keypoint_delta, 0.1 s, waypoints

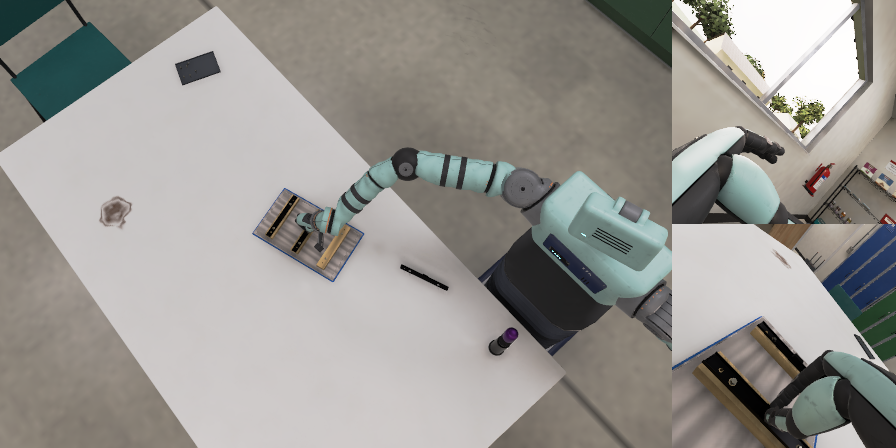R -179 1864 668, -1 100 0, -85 0 53, 0, tips 13 34 104, 14 44 105, 6 38 55. L 959 1743 -174, -90 -11 -41, -42 12 90, 81, tips 13 10 103, 18 -89 104, 4 -90 105. Base. Camera 1909, -4 94 34, 100 5 0

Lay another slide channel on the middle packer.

R501505500498501501498500501t500505499i501496499m500500500 L500499500500502500499503499t499501501i499499500m500500500 B500501500
